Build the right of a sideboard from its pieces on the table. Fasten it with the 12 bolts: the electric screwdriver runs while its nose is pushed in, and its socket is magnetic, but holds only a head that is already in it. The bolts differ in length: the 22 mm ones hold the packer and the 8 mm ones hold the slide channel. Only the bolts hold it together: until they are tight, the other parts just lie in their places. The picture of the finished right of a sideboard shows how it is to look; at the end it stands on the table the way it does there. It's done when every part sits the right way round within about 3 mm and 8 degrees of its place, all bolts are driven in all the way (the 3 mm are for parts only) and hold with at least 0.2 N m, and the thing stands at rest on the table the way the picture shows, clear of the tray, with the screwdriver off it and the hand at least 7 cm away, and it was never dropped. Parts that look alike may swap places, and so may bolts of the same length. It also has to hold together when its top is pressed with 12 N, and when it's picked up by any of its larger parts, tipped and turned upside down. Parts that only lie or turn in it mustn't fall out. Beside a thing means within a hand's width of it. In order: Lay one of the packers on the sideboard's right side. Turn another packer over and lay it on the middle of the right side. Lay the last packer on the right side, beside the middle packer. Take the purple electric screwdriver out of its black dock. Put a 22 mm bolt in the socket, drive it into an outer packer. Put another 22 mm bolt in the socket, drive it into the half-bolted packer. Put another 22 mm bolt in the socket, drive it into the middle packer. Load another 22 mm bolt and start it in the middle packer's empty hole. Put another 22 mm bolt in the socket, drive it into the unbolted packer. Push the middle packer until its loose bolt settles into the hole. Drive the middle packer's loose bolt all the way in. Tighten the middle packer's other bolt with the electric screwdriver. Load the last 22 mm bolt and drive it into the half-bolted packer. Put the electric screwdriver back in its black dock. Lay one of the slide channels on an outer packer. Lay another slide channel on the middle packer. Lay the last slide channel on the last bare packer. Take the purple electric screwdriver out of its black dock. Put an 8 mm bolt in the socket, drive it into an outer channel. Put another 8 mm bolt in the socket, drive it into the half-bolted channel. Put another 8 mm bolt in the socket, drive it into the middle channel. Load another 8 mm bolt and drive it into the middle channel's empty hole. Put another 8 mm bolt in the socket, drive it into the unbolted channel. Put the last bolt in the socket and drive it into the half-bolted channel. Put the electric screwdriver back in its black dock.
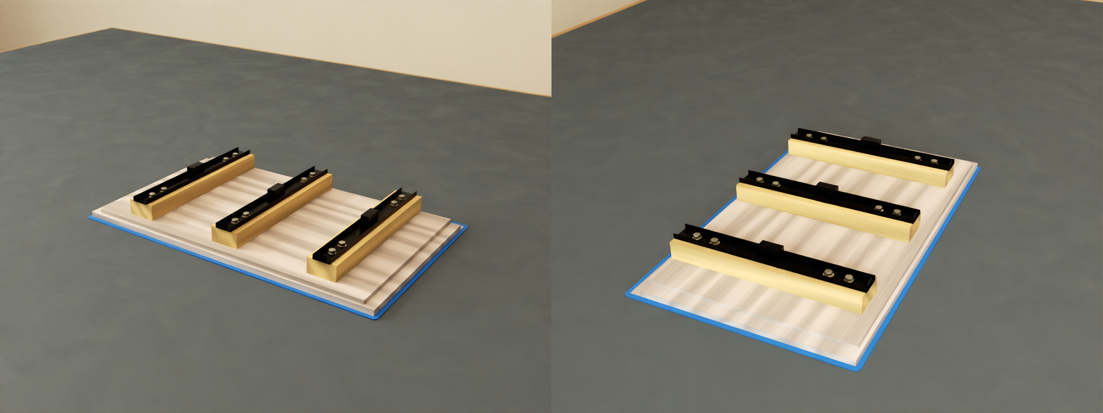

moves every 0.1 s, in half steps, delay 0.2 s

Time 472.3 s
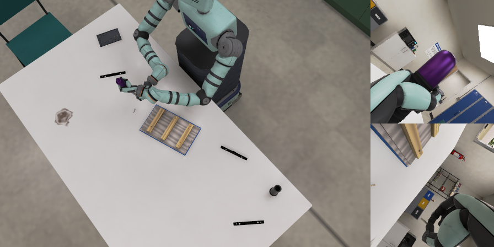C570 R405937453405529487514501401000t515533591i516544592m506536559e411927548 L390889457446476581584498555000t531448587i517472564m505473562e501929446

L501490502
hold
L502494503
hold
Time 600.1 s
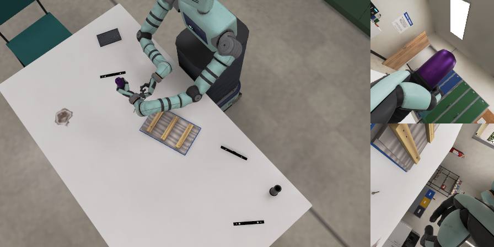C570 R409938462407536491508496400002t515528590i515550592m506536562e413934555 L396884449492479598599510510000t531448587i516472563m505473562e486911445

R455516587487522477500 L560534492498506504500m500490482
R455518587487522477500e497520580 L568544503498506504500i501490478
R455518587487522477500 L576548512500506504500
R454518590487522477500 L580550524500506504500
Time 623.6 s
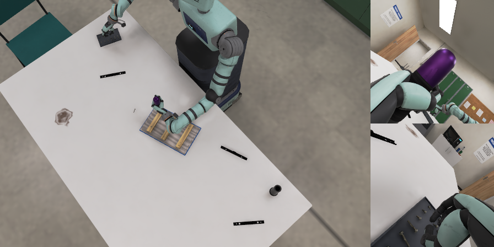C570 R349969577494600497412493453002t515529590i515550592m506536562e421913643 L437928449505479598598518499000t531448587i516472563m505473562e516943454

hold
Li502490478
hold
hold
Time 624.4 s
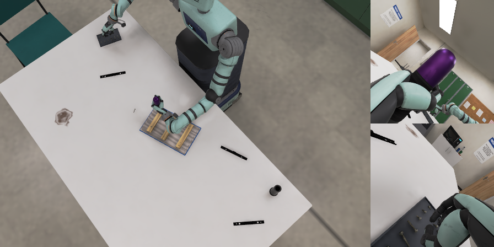C570 R349969577494600497412493453002t515529590i515550592m506536562e421913644 L437928449505479598598518499000t531448587i517472563m505473562e516943454

L503504498504500500500i501490478
hold
hold
L503504501m501489485
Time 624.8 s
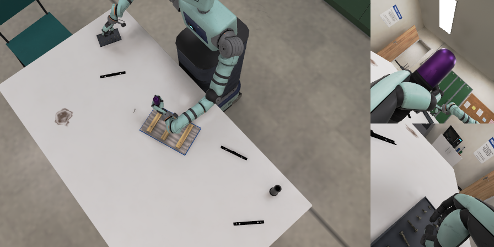C570 R349969577494600497412493453002t515529590i515550592m506536562e421913643 L437928449505479598598519499000t531448587i516472563m505473562e516943454

hold
Le521486472
hold
Lm500489486
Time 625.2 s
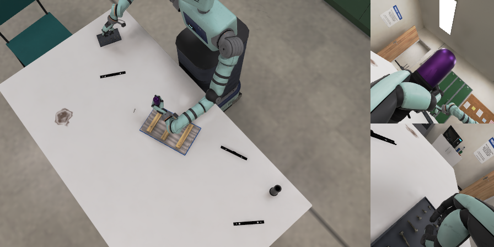C570 R349969577494600497412493453002t515529590i515550592m506536562e421913643 L437928450505479598598519499000t531448587i516472563m505473562e518942451

hold
hold
Lm499489486
Li500490478
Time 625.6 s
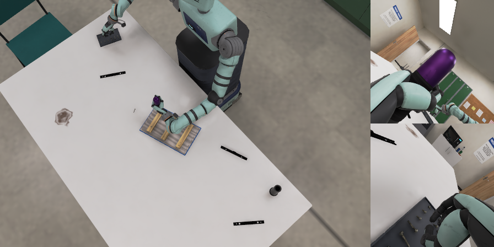C570 R349969577494600497412493453002t515529590i515550592m506536562e421913643 L437928449505479598598519499000t531448587i516472563m505473562e519941450

hold
hold
hold
hold
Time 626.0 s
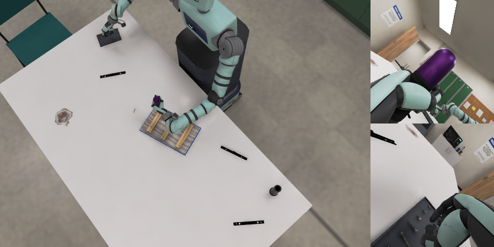C570 R349969577494600497412493453002t515529590i515550592m506536562e421913643 L437928449505479598598518499000t531448587i516472563m504473562e519941450

hold
hold
L502498499
L502492499i501490478
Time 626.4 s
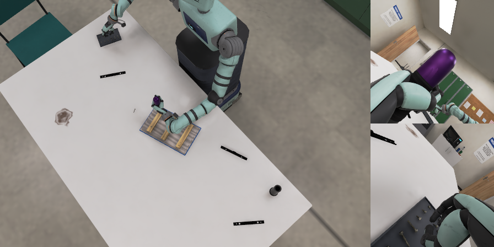C570 R349969577494600497412493453002t515529590i515550592m506536562e421913643 L437928449505479598598518499000t531448587i516472563m504473562e519941450

L503494501504500500500e493508511
L503498501
hold
hold
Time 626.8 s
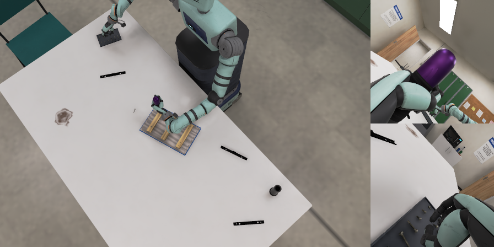C570 R349969577494600497412493453002t515529590i515550592m506536562e421913644 L437927449504478597598518500000t531448587i516472563m504473562e519942451

hold
hold
Lm501489486
hold
hold
Li502490478
hold
hold
Lm500489486
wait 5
L501500502
L501502502503502501500i501490479m499489486
L503504501
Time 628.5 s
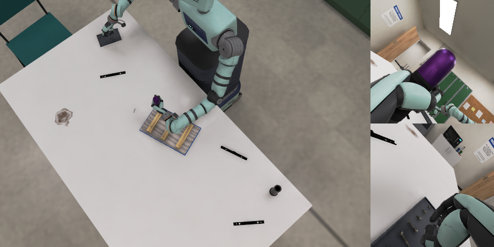C570 R349969577494600497412493453002t515529590i515550592m506536562e421913644 L437927449505478597598518499000t531448587i516472563m505473562e519942451

hold
hold
L500504500504500500500m500489486
hold
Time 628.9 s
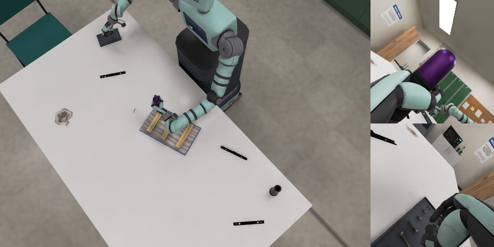C570 R349969577494600497412493453002t515529590i515550592m506536562e421913644 L437928449505478597598518499000t531448587i516472563m504473562e518942451

hold
hold
L503504501
hold
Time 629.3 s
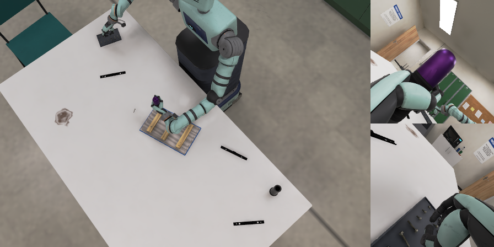C570 R349969577494600497412493453002t515529590i515550592m506536562e421913644 L436928449505477597598518499000t531448587i516472563m504473562e518942451

hold
L503504501
Li500490478
hold
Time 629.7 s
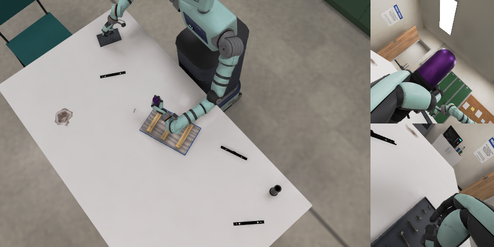C570 R349969577494600497412493453002t515529590i515550592m506536562e421913644 L436928449505478597598518499000t531448587i516472563m504473562e518942451

L503504501
hold
hold
hold
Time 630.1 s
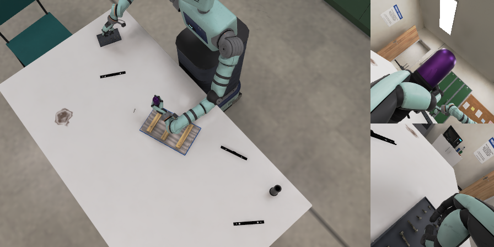C570 R349969577494600497412493453002t515529590i515550592m506536562e421913644 L436928449505478597598518499000t531448587i516472563m504473562e518942451

hold
Li501490478
Lm501489486
hold
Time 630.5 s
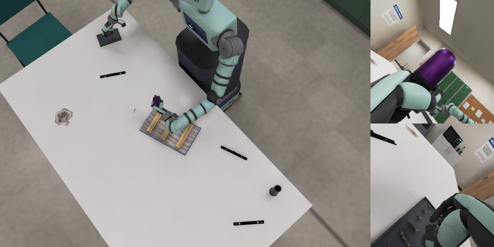C570 R349969577494600497412493453002t515529590i515550592m506536562e421913644 L436928449505478597598518499000t531448587i516472563m504473562e518942451

hold
Lm500489486
hold
hold
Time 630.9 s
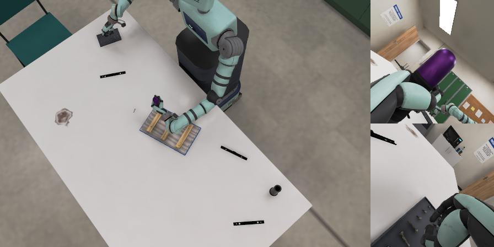C570 R349969577494600497412493453002t515529590i515550592m506536562e421913644 L436928449505478597598518499000t531448587i516472563m505473562e518942451

L503506501
hold
L503504501
hold
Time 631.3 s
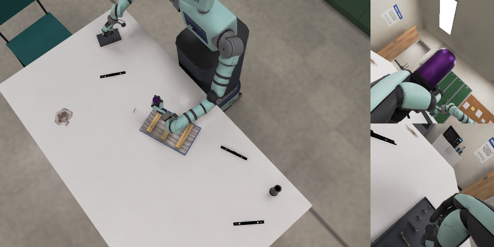C570 R349969577494600497412493453002t515529590i515550592m506536562e421913644 L436928449505478597598518499000t531448587i516472563m505473562e518942451

hold
hold
hold
Lm499489486
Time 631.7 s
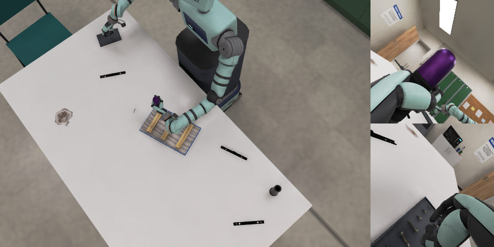C570 R349969577494600497412493453002t515529590i515550592m506536562e421913644 L436928449505478597598518499000t531448587i516472563m505473562e518942451

hold
hold
hold
Lm500489486
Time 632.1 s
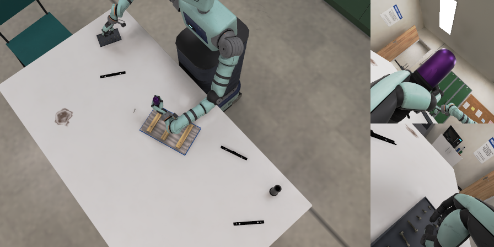C570 R349969577494600497412493453002t515529590i515550592m506536562e421913644 L436928449505478597598518499000t531448587i516472563m504473562e518942451

hold
hold
hold
hold
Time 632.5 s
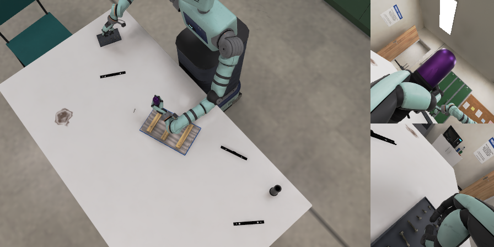C570 R349969577494600497412493453002t515529590i515550592m506536562e421913644 L436928449505478597598518499000t531448587i516472563m504473562e518942451

Li502490478
hold
hold
hold
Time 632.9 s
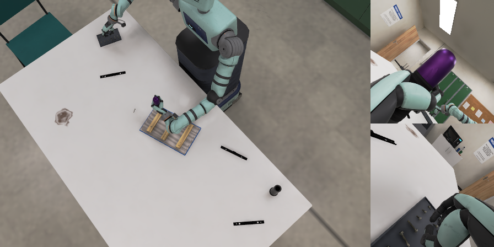C570 R349969577494600497412493453002t515529590i515550592m506536562e421913644 L436928449505478597598518499000t531448587i516472563m504473562e518942451

hold
hold
Li501490478
hold
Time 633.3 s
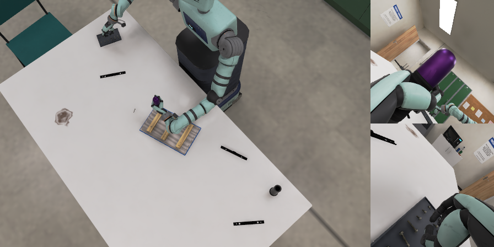C570 R349969577494600497412493453002t515529590i515550592m506536562e421913644 L436928449505478597598518499000t531448587i517472563m504473562e518942451

hold
Le502498496
Lm501489486
hold
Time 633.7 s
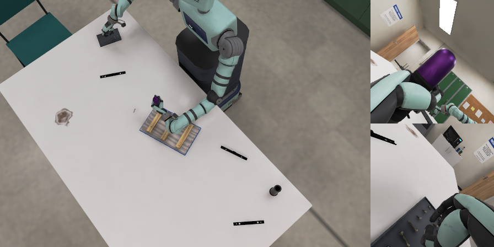C570 R349969577494600497412493453002t515529590i515550592m506536562e421913644 L436928449505478597598518499000t531448587i516472563m504473562e518942450

hold
hold
Lm500489486
Li500490478
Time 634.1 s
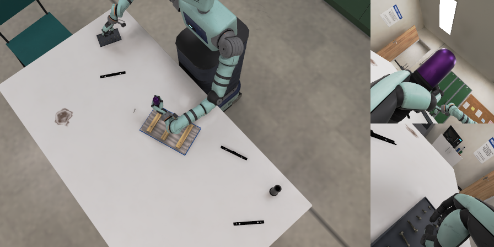C570 R349969577494600497412493453002t515529590i515550592m506536562e421913644 L436928449505478597598518499000t531448587i516472563m505473562e518942450

hold
hold
hold
Lm499489486
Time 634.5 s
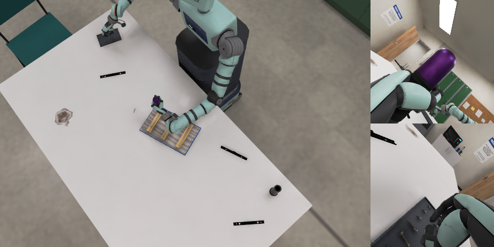C570 R349969577494600497412493453002t515529590i515550592m506536562e421913644 L436928449505478597598518499000t531448587i516472563m505473562e518942450

hold
L503502501
L503496501
L503492501e494504510
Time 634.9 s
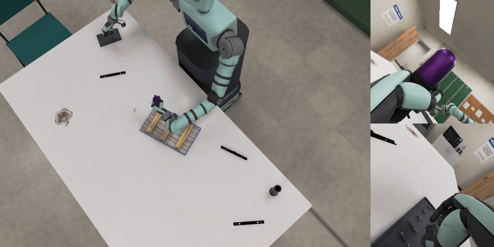C570 R349969577494600497412493453002t515529590i515550592m506536562e421913644 L436928449505478597598518499000t531448587i516472563m504473562e519942450

L501494502
Li501490478
Le493504508
hold
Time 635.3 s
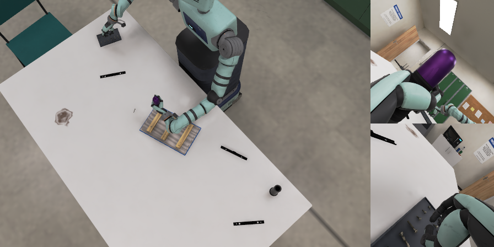C570 R349969577494600497412493453002t515529590i515550592m506536562e421913644 L436927449505477597598518499000t531448587i516472563m504473562e518942451

Lm501489487
hold
hold
hold
hold
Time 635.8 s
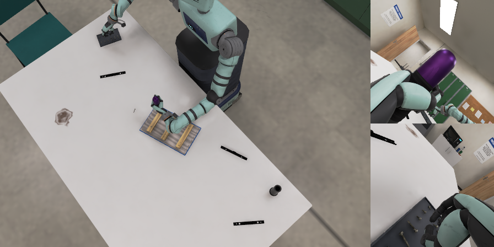C570 R349969577494600497412493453002t515529590i515550592m506536562e421913644 L436927449505477597598518499000t531448587i516472563m505473562e518942452

hold
hold
Li502490478
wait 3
Lm500489486
hold
hold
L503500501
L503502501500500500500i501490478
hold
L503502501503500501500
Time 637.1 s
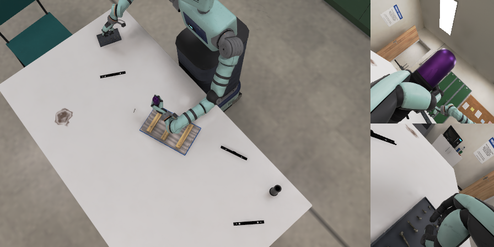C570 R349969577494600497412493453002t515529590i515550592m506536562e421913644 L436927449505477597598518499000t531448587i517472563m505473562e518942452

L503504501m499489486
L503502501504500500500
L503502501
hold
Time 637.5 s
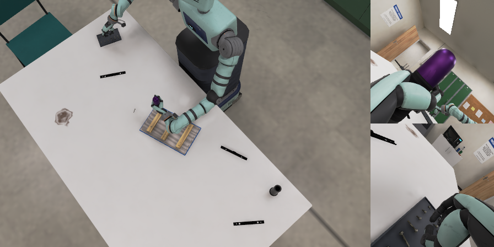C570 R349969577494600497412493453002t515529590i515550592m506536562e421913644 L436928449505478597598518499000t531448587i516472563m504473562e518942452

L501504502
hold
L503502501m500489486
L503502501505500502500
